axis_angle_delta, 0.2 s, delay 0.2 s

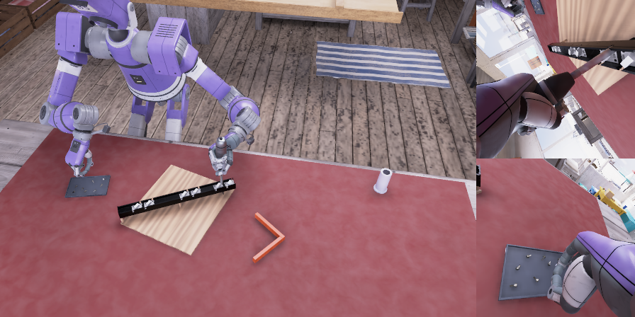R 470 -50 47, -7 0 -100, 97 -24 -7, 0, tips 18 39 106, 19 52 107, 7 44 64, -10 42 58. L 487 475 171, 93 29 -22, -26 96 14, 0, tips 37 -65 102, 20 -35 72, 5 -34 70, -9 -30 66. Base. Camera 1317 710 1082, -70 -15 -70, -21 98 -1

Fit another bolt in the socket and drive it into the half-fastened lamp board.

right position: 0.1 0.6 1.9; rotation: -0.15 -0.03 0.99 26.4; thumb: 0.0 0.3 -0.1; index: 0.1 -0.3 -0.2; middle: 0.0 0.0 0.0; ring: 0.0 -0.1 0.0
left position: 1.1 2.5 -1.1; rotation: -0.92 0.40 -0.01 13.2; thumb: -0.3 -0.8 -0.5; index: 0.3 -0.8 -1.7; middle: 0.0 -0.8 -1.4; ring: -0.1 -1.2 -1.6
base: 0.0 0.0 0.0
